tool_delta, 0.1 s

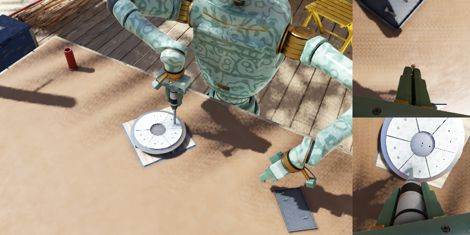R -7 804 800, 0 100 0, -87 1 50, 33. L 295 913 542, -42 90 14, -74 -25 -62, 2. Base. Camera 976, 0 75 66, 100 0 0

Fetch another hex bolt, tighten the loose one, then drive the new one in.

R500500504500500500490 L486502503496493519503
